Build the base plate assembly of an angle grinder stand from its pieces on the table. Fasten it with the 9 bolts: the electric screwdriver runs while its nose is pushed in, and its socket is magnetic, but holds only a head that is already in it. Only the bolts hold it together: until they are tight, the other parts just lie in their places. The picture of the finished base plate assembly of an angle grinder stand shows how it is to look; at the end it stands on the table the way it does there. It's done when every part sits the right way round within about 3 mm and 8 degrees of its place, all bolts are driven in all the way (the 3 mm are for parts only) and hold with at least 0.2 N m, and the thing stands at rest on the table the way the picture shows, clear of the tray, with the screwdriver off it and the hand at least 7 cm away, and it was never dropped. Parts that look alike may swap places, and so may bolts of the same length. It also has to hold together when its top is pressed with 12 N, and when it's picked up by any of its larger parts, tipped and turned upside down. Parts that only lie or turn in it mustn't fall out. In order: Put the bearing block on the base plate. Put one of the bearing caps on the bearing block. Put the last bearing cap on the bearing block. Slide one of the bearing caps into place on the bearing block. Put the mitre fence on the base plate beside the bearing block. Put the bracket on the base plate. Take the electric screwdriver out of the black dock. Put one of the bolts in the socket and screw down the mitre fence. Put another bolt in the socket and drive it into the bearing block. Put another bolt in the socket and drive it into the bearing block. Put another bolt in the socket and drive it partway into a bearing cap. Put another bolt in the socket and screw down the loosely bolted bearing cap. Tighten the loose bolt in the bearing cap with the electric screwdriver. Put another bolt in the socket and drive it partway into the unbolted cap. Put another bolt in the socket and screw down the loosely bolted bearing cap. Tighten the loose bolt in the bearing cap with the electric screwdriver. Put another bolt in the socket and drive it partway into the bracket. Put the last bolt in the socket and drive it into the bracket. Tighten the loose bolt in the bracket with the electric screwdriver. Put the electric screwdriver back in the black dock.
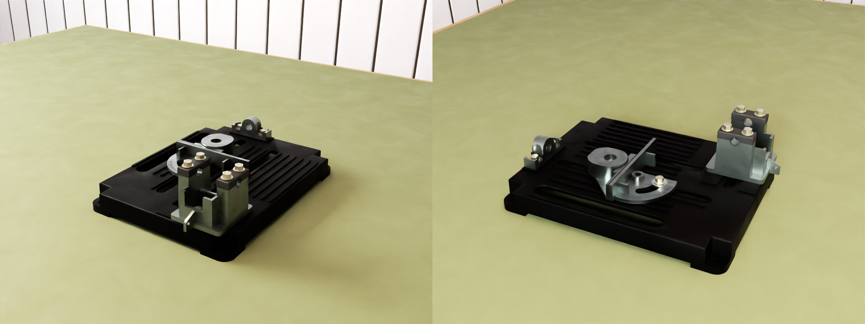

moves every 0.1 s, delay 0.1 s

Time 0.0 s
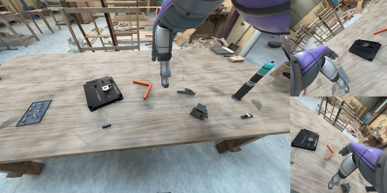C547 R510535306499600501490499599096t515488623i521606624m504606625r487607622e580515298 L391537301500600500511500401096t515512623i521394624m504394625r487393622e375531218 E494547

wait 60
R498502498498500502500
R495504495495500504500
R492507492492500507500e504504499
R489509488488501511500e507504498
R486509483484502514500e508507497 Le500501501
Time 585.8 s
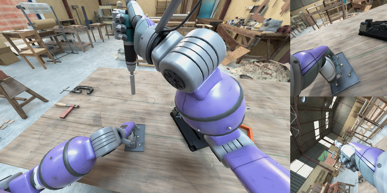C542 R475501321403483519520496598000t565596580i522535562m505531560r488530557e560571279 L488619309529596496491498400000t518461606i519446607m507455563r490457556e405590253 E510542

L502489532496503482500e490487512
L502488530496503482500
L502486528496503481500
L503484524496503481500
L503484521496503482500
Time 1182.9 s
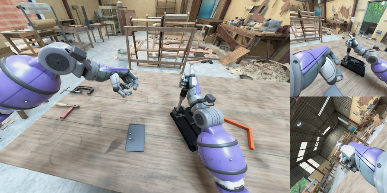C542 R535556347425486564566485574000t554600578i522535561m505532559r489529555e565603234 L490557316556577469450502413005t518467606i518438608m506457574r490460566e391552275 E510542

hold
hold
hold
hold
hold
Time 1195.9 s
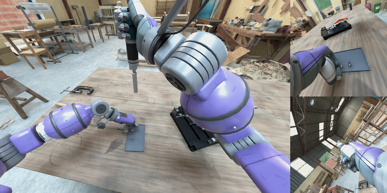C542 R476501317403486519521486597000t554600578i522535561m505532559r488529555e567568276 L479627314506598480405500468002t518466606i518441608m506456575r490460566e398572269 E510542

hold
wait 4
L500501500
L500501499501500500500
L500502499
hold
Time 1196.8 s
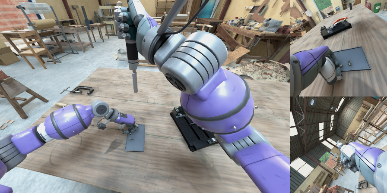C542 R476501317403486519521486597000t554600578i522535561m505532559r488529555e567568276 L479628314506598481405500468002t518466606i518441608m506456575r490460566e398573268 E510542

L499502500
L499502500
L500500500
hold
hold
hold
Lt499500501
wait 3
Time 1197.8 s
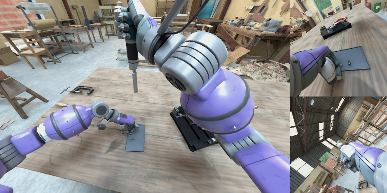C542 R476501317403486519521486597000t554600578i522535561m505532559r488529555e567568276 L479628314506598481405500468002t517465607i518441608m506456575r490460566e398573268 E510542

hold
Lt500498499i500503499m500500499
Lt501495498i501505498m500500497r500500497
Lt501494497i501506497
Li501505498m500500497r500500497
Lt500497499m500500497r500500497
Lt499503502i499496502m500500502r500500503
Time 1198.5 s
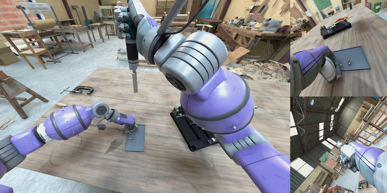C542 R476501317403486519521486597000t554600578i522535561m505532559r488529555e567568276 L479628314506598481405500468000t518460604i519446606m506456571r490460563e398573268 E510542

L502500499i499496502m500501504
L504501498r500500504
L505501498t500503502m500500502
L504501499t500503503
L504501499t500503503
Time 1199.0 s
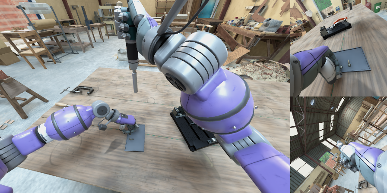C542 R476501317403486519521486597000t554600578i522535561m505532559r488529555e567568276 L480628314506598481405500468000t517462605i519443607m507457574r490460566e399573268 E510542

L504502499t500503503
L503502499
hold
hold
hold
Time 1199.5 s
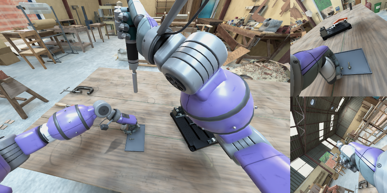C542 R476501317403486519521486597000t554600578i522535561m505532559r488529555e567568276 L482627314506598481405500468000t517463606i518443608m507457574r490460566e400574269 E510542

hold
Lt501505502i500498500
L500503499t501506502
L500504498
L499504498499501500500
L500500500500500500500t500504503
L500500500
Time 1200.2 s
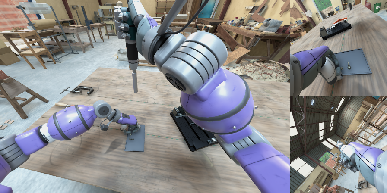C542 R476501317403486519521486597000t554600578i522535561m505532559r488529555e567568276 L482628313506598481405500468001t518465605i519441608m507457575r490460566e400574269 E510542

L499501499500500500500
L499501499
hold
Lt500502502
Lt500501501
hold
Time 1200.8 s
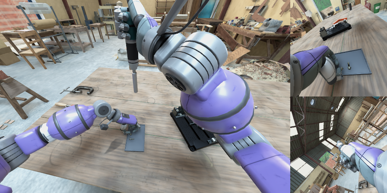C542 R476501317403486519521486597000t554600578i522535561m505532559r488529555e567568276 L482627313506598481405500468003t518467607i519441608m507457575r490460566e400574269 E510542

L499499499
L499493499t499500501
L500488499
L500485500t500498499
L499489501499500500500
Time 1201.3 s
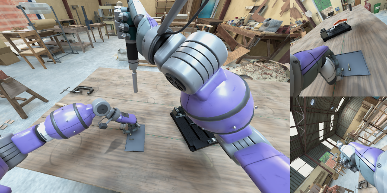C542 R476501317403486519521486597000t554600578i522535561m505532559r488529555e567568276 L482624313506598481405500468003t517467608i519441608m507457575r490460566e399573269 E510542

hold
L500499500t500499499
hold
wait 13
L498501502
L494503508
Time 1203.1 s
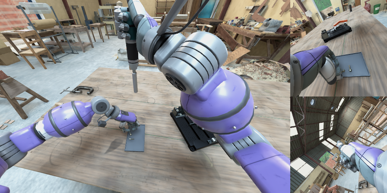C542 R476501317403486519521486597000t554600578i522535561m505532559r488529555e567568276 L481622313506598480405500468001t517465606i519441608m507457575r490460566e398572270 E510542

L490504513
L489504515
L492503512501500500500
L496501506
hold
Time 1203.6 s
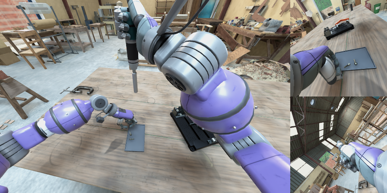C542 R476501317403486519521486597000t554600578i522535561m505532559r488529555e567568276 L477623319506598481405500468001t517465606i519441608m507457575r490460566e399571271 E510542

hold
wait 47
L500500500500499500500t500501500i500499500
L501500499500495500500
L501500497500490500500
L501500496500485500500
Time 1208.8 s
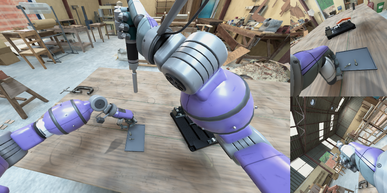C542 R476501317403486519521486597000t554600578i522535561m505532559r488529555e567568276 L477623319507598481407500463002t517466606i519440608m507457575r490460566e399571270 E510542

L501501495500483500500t500501500
L501501494500482500500
L501501494500481500500i499499500
L501501494500481500500
L501501495500481500500
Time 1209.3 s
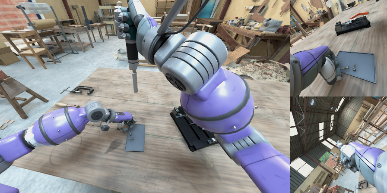C542 R476501317403486519521486597000t554600578i522535561m505532559r488529555e567568276 L478624316513598484424500435003t517467606i518440608m507457575r490460566e394571264 E510542

L502501495500481500500
L502502494500481500500t500501500i500499500
L502501494500482500500
L502501495500484500500
L501502496500487500500
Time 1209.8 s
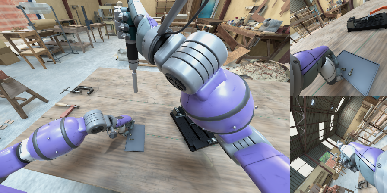C542 R476501317403486519521486597000t554600578i522535561m505532559r488529555e567568276 L479624314518598490450500413005t517467606i518439608m507457575r490460566e394575258 E510542

L500504497500491500500
L501507499
L501508500500499500500
hold
hold
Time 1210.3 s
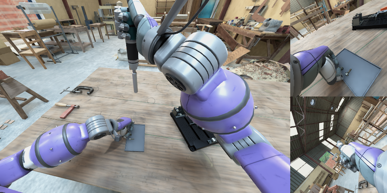C542 R476501317403486519521486597000t554600578i522535561m505532559r488529555e567568276 L479627313519598492460500408005t517467606i518438608m507457575r490460566e396579255 E510542

hold
hold
hold
hold
L500501500
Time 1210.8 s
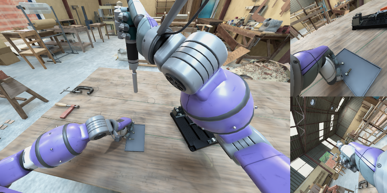C542 R476501317403486519521486597000t554600578i522535561m505532559r488529555e567568276 L479627313519598492460500408005t517467606i518438608m507457575r490460566e396579255 E510542

hold
L499502500
L499502500
L500502500
L500502500
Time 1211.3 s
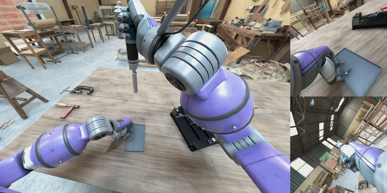C542 R476501317403486519521486597000t554600578i522535561m505532559r488529555e567568276 L479628313519598492460500408005t517467606i518439608m507457575r490460566e396579254 E510542

hold
L500500500
hold
hold
Li499500501
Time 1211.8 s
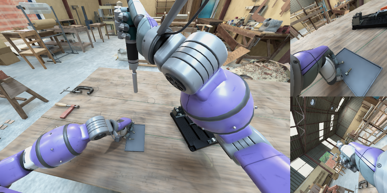C542 R476501317403486519521486597000t554600578i522535561m505532559r488529555e567568276 L479628313519598492460500408005t517467606i518439607m507457575r490460566e396580254 E510542

hold
hold
hold
Lt500497500i500503500
Lt500499500i500501500m500500499
Lt501496499i501503499m500500498r500500498
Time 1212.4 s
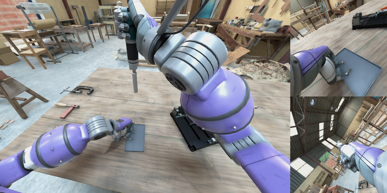C542 R476501317403486519521486597000t554600578i522535561m505532559r488529555e567568276 L479628313519598492460500408002t517466606i518441608m507457574r490460566e396580254 E510542

Lt501494497i501505497m500500497r500500497
Li501505498m500500497r500500497
Lm500500497r500500497
Lt500498500i500502500m500500497r500500497
Lt500498500i500502500m500500497r500500497
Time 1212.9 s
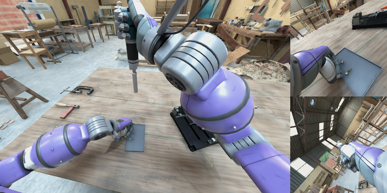C542 R476501317403486519521486597000t554600578i522535561m505532559r488529555e567568276 L479628313519598492460500408000t518460603i519446605m507457570r490460562e396580254 E510542

Lt499503503i499497503m500501504r500500505
Lm500501504
hold
Li500499500m500499502r500500501
Lt500501500
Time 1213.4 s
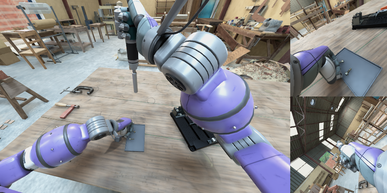C542 R476501317403486519521486597000t554600578i522535561m505532559r488529555e567568276 L479628313519598492460500408000t518462606i518443608m507458572r490460566e396580254 E510542

hold
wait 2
Lt500502500i500498500
hold
hold
L500501499
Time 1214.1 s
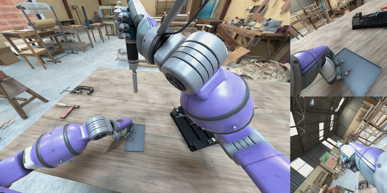C542 R476501317403486519521486597000t554600578i522535561m505532559r488529555e567568276 L479628313519598492460500408000t517464606i519441608m507457574r490460566e396580254 E510542

hold
L500502500
hold
L500500500i499499500
Li499499501
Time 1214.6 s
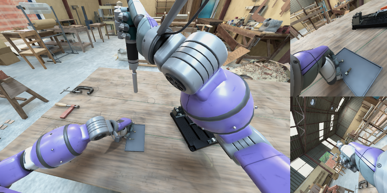C542 R476501317403486519521486597000t554600578i522535561m505532559r488529555e567568276 L479628313519598492460500408001t517465606i519442607m507457574r490460566e396580254 E510542

hold
hold
hold
hold
hold
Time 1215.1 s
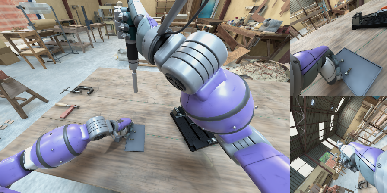C542 R476501317403486519521486597000t554600578i522535561m505532559r488529555e567568276 L479628313519598492460500408001t517465606i518441608m507457574r490460566e396580254 E510542

hold
Lt500499500i500501500
L499501500t501496498i501504498m500500499r500500498
Lt501495498i501505498m500500497r500500497
L500501500t501495498i501505498r500500497
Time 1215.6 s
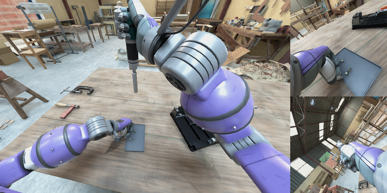C542 R476501317403486519521486597000t554600578i522535561m505532559r488529555e567568276 L479628313519598492460500408000t518464606i518442607m507457574r490460566e396580254 E510542

Lt500496499m500500497r500500497
Lt500497499i500502499m500500497r500500497
Lt500499500i500501500m500500497r500500497
Lt500498499i500503499m500500497r500500497
Lt500497499m500500497r500499497
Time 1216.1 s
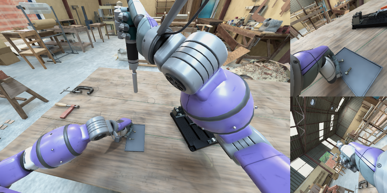C542 R476501317403486519521486597000t554600578i522535561m505532559r488529555e567568276 L479629313519598492460500408000t518459604i519447606m507457569r490460560e396580254 E510542

Li501503499m500500497
Lt500496499m500500497r500499498
Li500504499m500499498r500499498
Li500504499m500499498r500499499
Lr500498499
